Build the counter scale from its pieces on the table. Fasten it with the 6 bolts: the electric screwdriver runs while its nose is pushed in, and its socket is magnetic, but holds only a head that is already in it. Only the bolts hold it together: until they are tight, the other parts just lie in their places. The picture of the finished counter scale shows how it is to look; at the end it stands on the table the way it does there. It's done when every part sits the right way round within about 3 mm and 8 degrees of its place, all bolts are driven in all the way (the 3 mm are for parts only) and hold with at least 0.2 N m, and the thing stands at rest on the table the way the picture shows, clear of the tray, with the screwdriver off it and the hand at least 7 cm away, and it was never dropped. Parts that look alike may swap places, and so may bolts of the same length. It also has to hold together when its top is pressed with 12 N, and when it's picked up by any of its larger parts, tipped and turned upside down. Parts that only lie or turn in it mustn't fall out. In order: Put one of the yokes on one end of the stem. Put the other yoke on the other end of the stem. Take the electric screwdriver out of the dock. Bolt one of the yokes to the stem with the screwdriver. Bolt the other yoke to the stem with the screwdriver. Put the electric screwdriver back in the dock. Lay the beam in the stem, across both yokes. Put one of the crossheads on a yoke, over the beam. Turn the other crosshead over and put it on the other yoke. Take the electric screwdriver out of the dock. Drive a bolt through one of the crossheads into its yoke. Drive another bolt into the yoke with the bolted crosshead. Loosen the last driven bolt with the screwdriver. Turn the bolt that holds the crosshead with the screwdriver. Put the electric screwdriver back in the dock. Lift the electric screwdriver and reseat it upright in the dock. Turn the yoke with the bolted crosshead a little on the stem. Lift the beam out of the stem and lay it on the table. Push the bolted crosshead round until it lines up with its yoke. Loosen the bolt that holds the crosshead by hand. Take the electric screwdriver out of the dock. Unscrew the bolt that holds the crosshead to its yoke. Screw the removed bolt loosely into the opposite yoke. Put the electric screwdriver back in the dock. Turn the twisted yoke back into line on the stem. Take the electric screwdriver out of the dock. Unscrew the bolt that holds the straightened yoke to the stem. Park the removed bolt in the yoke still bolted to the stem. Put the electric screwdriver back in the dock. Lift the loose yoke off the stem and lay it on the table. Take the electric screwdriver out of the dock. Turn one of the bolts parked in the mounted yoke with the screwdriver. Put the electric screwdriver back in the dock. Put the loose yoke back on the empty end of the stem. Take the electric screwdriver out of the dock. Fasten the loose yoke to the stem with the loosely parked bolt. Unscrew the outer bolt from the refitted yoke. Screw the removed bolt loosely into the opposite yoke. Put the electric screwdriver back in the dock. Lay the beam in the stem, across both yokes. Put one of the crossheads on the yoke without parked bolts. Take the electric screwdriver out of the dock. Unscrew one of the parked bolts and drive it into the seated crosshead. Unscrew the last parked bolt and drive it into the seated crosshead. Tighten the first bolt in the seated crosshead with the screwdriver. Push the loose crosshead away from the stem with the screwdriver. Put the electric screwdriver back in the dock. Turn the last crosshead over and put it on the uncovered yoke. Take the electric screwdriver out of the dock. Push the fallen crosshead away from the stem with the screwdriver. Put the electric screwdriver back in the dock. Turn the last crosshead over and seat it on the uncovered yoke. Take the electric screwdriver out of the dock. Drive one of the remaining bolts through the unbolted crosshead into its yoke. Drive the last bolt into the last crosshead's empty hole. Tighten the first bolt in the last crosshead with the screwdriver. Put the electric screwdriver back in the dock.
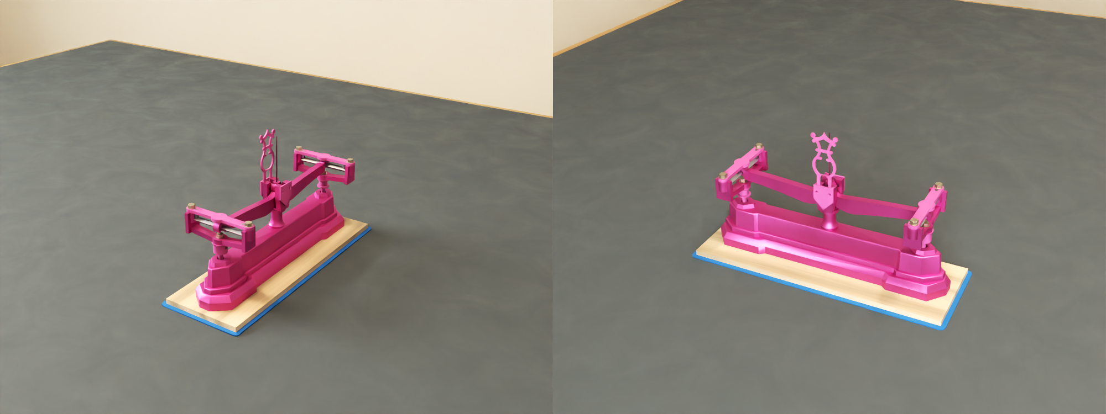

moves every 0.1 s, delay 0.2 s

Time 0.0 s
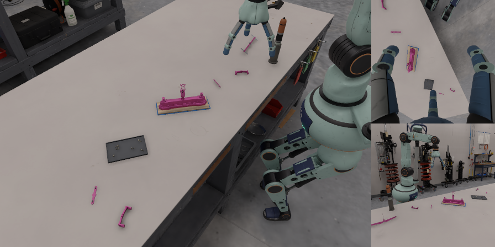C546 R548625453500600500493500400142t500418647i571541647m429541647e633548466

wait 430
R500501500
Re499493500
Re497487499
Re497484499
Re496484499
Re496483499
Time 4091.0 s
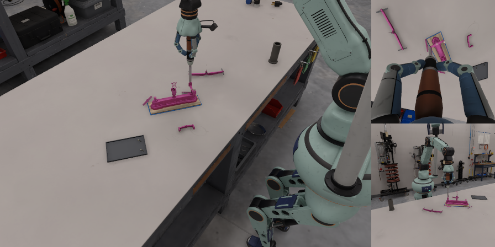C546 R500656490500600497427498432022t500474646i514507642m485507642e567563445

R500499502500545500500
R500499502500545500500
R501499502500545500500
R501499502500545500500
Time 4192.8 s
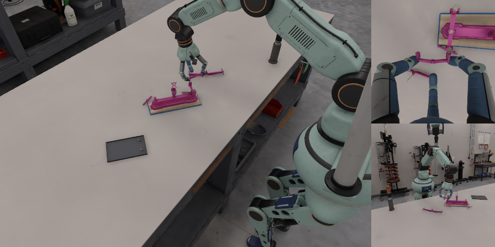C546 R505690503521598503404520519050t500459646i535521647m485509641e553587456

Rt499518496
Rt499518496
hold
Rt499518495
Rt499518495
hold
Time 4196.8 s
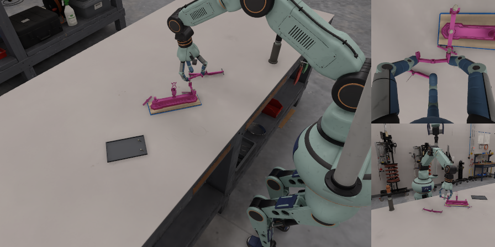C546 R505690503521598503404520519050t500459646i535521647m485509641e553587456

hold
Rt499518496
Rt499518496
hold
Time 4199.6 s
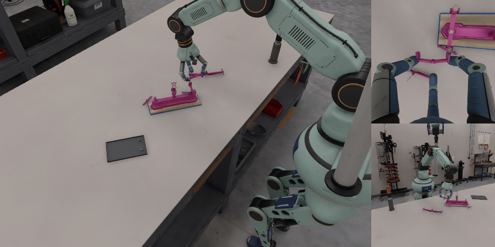C546 R505690503521598503404520519050t500459646i535521647m485509641e553587456

Rt499518496
hold
Rt499518495
Rt499518495
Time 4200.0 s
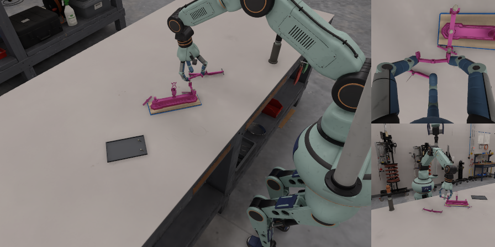C546 R505690503521598503404520519050t500458646i535521647m485509641e553587456

Rt499518495
hold
Rt499518496
Rt499518496
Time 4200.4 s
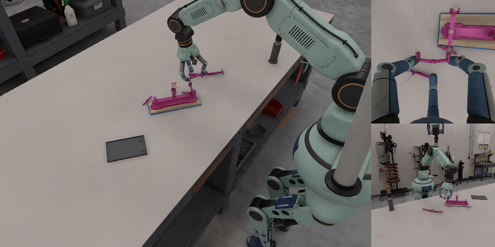C546 R505690503521598503404520519050t500459646i535521647m485509641e553587456

hold
Rt499518495
Rt499518495
Rt499518495
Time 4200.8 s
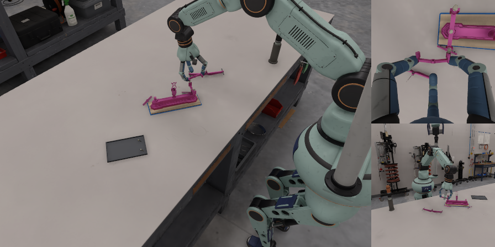C546 R505690503521598503404520519050t500458646i535521647m485509641e553587456

hold
Rt499518496
Rt499518496
R500501500
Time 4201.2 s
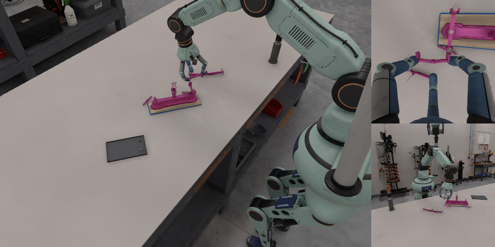C546 R505690503521598503404520519050t500459646i535521647m485509641e553587456

Rt499518495
Rt499518495
Rt499518495
hold
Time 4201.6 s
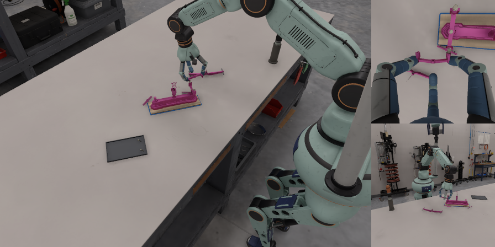C546 R505690503521598503404520519050t500458646i535521647m485509641e553587456

hold
hold
hold
hold
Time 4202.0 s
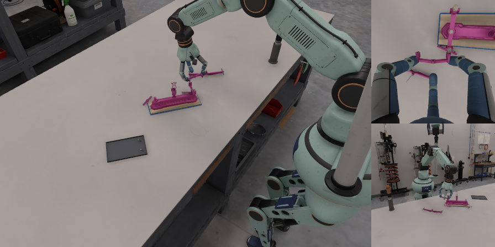C546 R505690503521598503404520519050t500458646i535521647m485509641e553587456

hold
hold
hold
hold
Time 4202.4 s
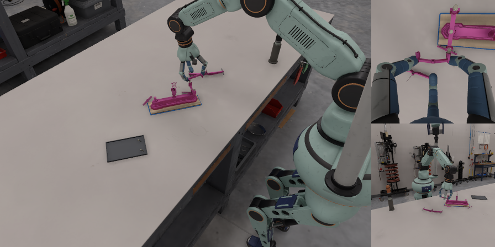C546 R505690503521598503404520519050t500458646i535521647m485509641e553587456

hold
hold
hold
hold
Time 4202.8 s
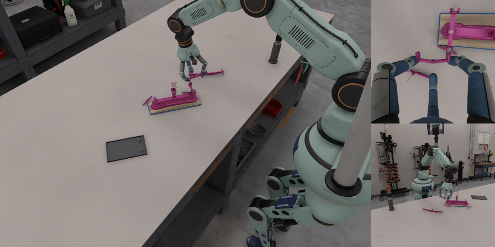C546 R505690503521598503404520519050t500458646i535521647m485509641e553587456

Rt499518496
Rt499518496
hold
Rt499518495
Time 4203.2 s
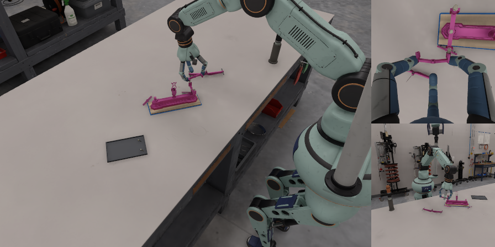C546 R505690503521598503404520519050t500458646i535521647m485509641e553587456

Rt499518495
Rt499518495
hold
hold
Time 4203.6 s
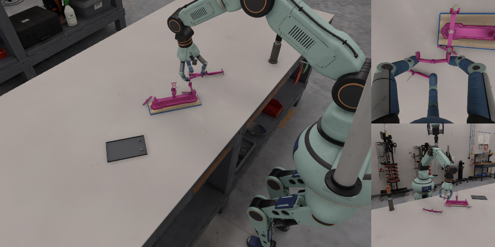C546 R505690503521598503404520519050t500458646i535521647m485509641e553587456

hold
hold
hold
Rt499518496
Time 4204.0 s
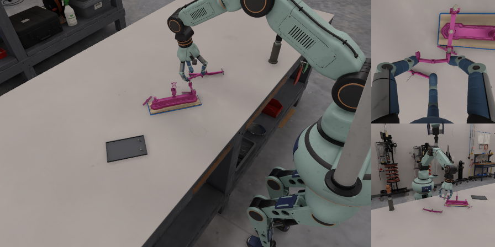C546 R505690503521598503404520519050t500458646i535521647m485509641e553587456

hold
hold
Rt499518495
Rt499518495
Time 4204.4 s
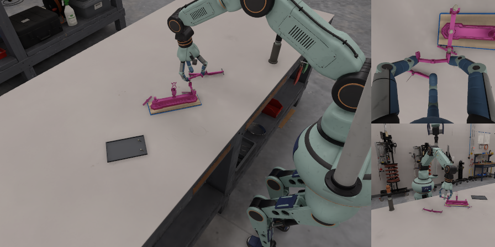C546 R505690503521598503404520519050t500458647i535521647m485509641e553587456

Rt499518495
hold
hold
hold
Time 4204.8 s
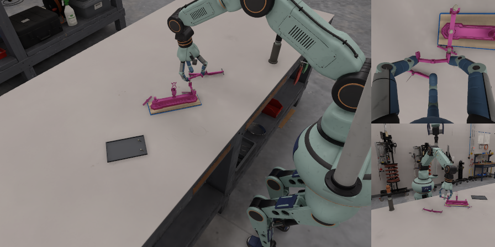C546 R505690503521598503404520519050t500458646i535521647m485509641e553587456

hold
hold
hold
hold
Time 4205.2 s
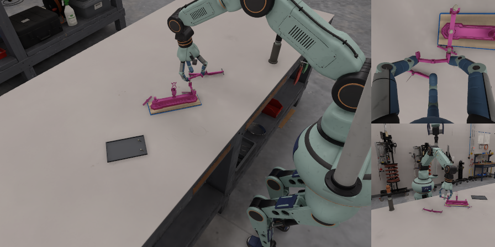C546 R505690503521598503404520519050t500458646i535521647m485509641e553587456

Rt499518496
Rt499518496
hold
Rt499518495
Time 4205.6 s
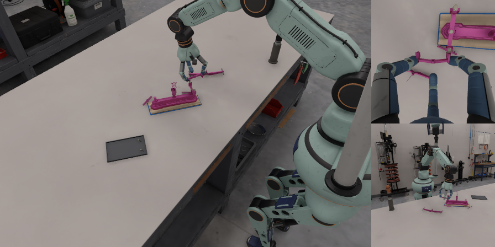C546 R505690503521598503404520519050t500458646i535521647m485509641e553587456

Rt499518495
Rt499518495
hold
hold
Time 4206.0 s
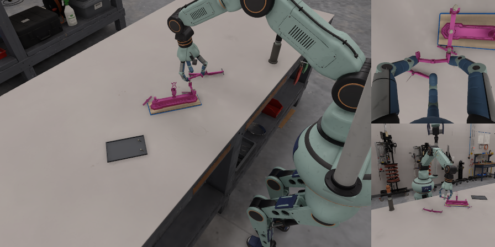C546 R505690503521598503404520519050t500458646i535521647m485509641e553587456

hold
hold
hold
hold
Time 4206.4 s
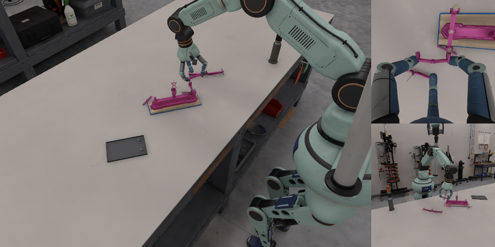C546 R505690503521598503404520519050t500458646i535521647m485509641e553587456

hold
hold
hold
hold
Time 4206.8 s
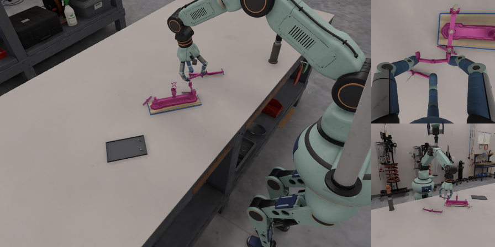C546 R505690503521598503404520519050t500458646i535521647m485509641e553587456

Rt499518496
Rt499518496
hold
Rt499518495
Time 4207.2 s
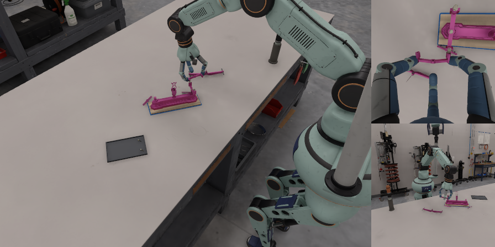C546 R505690503521598503404520519050t500458646i535521647m485509641e553587456

Rt499518495
Rt499518495
hold
hold
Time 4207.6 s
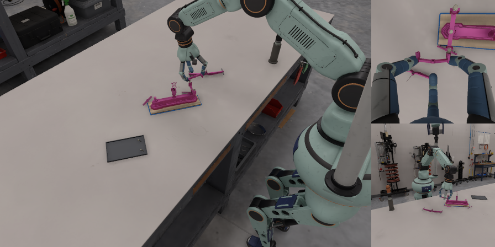C546 R505690503521598503404520519050t500458646i535521647m485509641e553587456

R500500499501500499500
R500500499501501498500
R500500499501500497500
R500500499
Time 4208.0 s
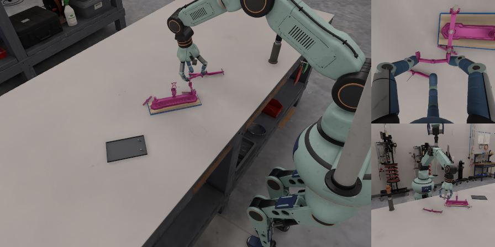C546 R505690503522597504404521520050t500458646i535521646m485509641e553587456

R500500499501500498500
hold
hold
hold
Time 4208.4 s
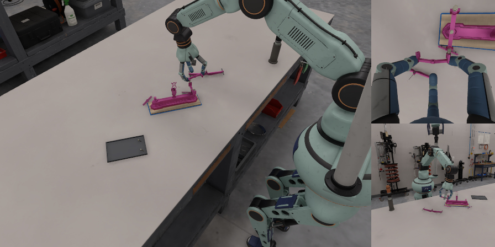C546 R505690503524597505405523520050t500458646i534521646m485509641e552588455

hold
hold
hold
hold
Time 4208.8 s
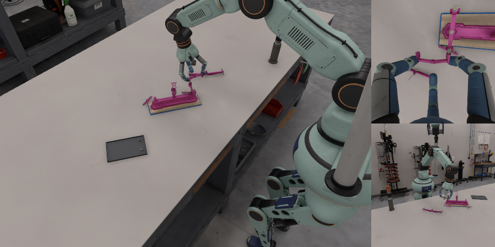C546 R505690503524597505405523520050t500458646i534521646m485509641e552588455

hold
hold
hold
hold
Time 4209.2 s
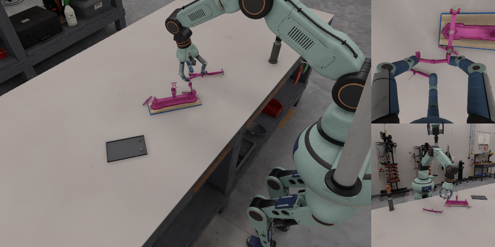C546 R505690503524597505405523520050t500458646i534521646m485509641e552588455

R500500499500500499500
R500499499500500498500
R500499499501500497500
R500499499501500497500
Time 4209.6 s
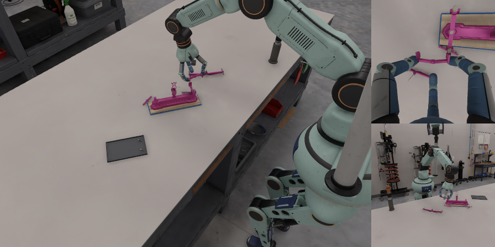C546 R505690503525597505405524520050t500458646i534521646m485509641e552588455

R500500498501500497500
hold
hold
hold
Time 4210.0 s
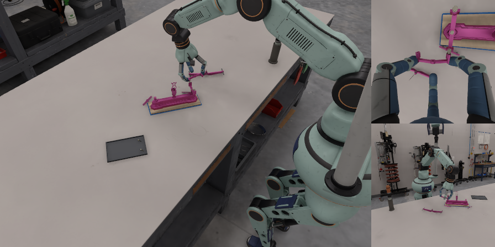C546 R505690503528596506406527521050t500458646i534522646m485509641e551589455

hold
Rt499518495
Rt499518495
Rt499518495
